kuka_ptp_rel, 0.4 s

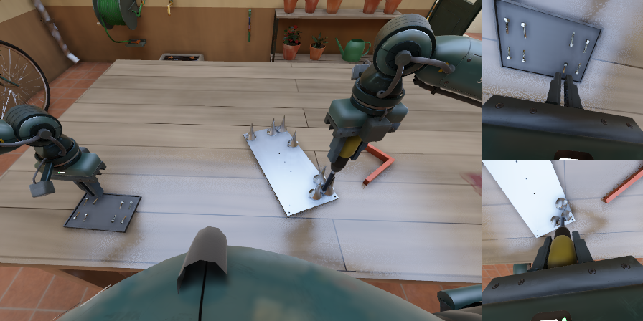R joints 85 64 -76 123 -87 99 59, 373 -256 157, 1 0 -100, 0 -100 0, 35. L joints 86 62 -101 103 -95 76 -150, 443 316 27, 0 1 -100, 21 98 0, 7. Torso joints 308. Base. Camera 107 -10 473, 66 -8 -75, -13 -99 0

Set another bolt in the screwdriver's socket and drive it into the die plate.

R: PTP_REL {A1 -0.11, A2 0.01, A3 -0.06, A4 0.03, A5 -0.12, A6 -0.11, A7 0.00}
R: GRIP(0.8)
L: GRIP(8.7)
